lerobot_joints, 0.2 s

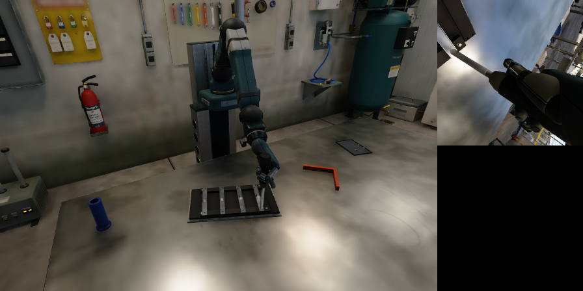R joints 16 49 92 -15 -87, 736 -222 162, 44 -75 -50, 71 63 -32, 0, tips 66 96 79, 22 36 77, 5 33 69. Torso joints 645. Base. Camera 1212 -543 600, -81 35 -47, 42 91 -5
{"j1.pos": 15.5, "j2.pos": 48.7, "j3.pos": 92.2, "j4.pos": -14.9, "j5.pos": -86.8, "grip.pos": 0, "thumb_x.pos": 65.5, "thumb_y.pos": 95.9, "thumb_z.pos": 79.2, "index_x.pos": 21.5, "index_y.pos": 36.1, "index_z.pos": 76.5, "middle_x.pos": 4.7, "middle_y.pos": 32.6, "middle_z.pos": 69.1, "t1.pos": 645.5, "forward.pos": 0.0, "left.pos": 0.0, "turn_left.pos": 0.0}

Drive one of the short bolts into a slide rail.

{"j1.pos": 15.6, "j2.pos": 49.0, "j3.pos": 92.2, "j4.pos": -15.2, "j5.pos": -86.9, "grip.pos": 0, "thumb_x.pos": 64.5, "thumb_y.pos": 95.2, "thumb_z.pos": 80.3, "index_x.pos": 21.6, "index_y.pos": 35.6, "index_z.pos": 69.0, "middle_x.pos": 4.7, "middle_y.pos": 36.0, "middle_z.pos": 59.6, "t1.pos": 645.3, "forward.pos": 0.0, "left.pos": 0.0, "turn_left.pos": 0.0}
